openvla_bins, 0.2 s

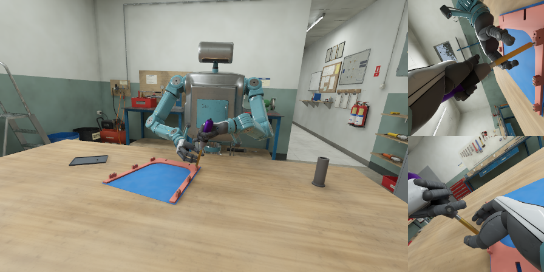R -27 86 798, 83 39 -39, -50 21 -84, 40, tips 15 19 124, 21 74 125, 4 75 126. L -22 19 717, -57 51 -65, 82 37 -43, 0, tips 65 -96 79, 21 -32 78, 5 -28 64. Base. Camera 353, 4 -97 -24

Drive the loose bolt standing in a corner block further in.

116 122 133 128 128 128 106 128 128 128 128 128 128 128 128 128 128 128 128 128 128 128 0 128 128 128 128 128 128 128 128 128 128 128 128
